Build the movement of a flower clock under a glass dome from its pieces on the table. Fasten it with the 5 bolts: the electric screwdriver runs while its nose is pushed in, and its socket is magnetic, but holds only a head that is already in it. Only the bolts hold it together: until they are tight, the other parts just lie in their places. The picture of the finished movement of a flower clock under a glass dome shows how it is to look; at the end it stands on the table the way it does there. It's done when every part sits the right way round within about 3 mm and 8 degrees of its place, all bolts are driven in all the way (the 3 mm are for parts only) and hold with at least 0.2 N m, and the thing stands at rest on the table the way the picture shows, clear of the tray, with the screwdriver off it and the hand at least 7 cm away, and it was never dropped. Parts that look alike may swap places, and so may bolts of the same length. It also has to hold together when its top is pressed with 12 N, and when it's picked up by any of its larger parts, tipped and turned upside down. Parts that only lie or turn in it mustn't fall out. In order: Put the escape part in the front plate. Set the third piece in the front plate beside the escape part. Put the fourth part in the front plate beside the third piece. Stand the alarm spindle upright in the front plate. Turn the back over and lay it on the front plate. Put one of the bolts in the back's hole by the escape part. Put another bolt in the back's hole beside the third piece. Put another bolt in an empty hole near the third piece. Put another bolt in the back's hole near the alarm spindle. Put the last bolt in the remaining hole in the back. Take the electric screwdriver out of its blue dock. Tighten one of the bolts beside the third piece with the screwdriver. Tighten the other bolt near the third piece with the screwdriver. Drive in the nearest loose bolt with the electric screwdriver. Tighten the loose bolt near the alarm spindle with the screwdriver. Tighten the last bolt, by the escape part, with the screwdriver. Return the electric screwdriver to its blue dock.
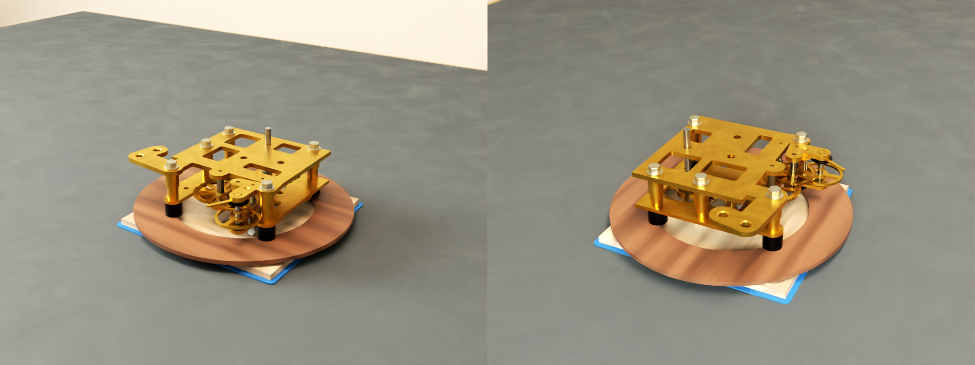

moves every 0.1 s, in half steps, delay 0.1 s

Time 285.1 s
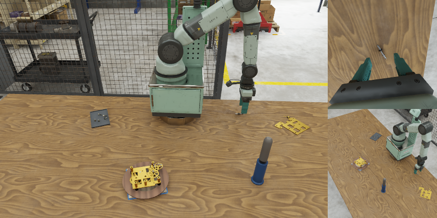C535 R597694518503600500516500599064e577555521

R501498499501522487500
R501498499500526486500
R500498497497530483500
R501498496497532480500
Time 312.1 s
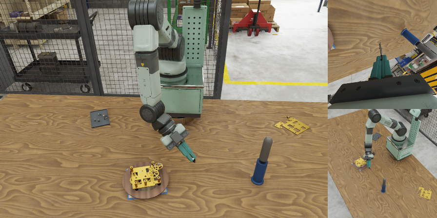C535 R517671408562567460576459550004e482553453

R412496487476474502500
R414494491476474502500
R414494494476476502500
R410496501473476502500
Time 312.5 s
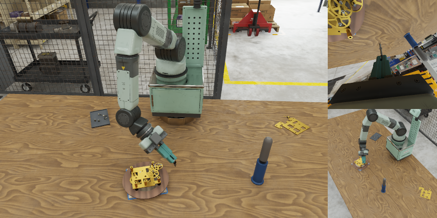C535 R499670406569561461566470570004e470557454

R410498507473474502500
R408498511476474502500
R411500511477474503500
R415508513477476503500
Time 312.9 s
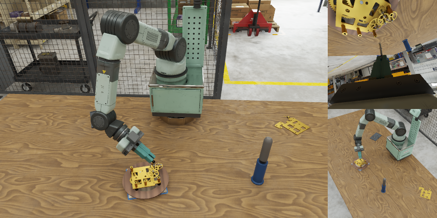C535 R478669408576555464550487586004e457564456

R422516511479478502500
R442528508484484502500
R459540505489490500500
R480542503494496500500
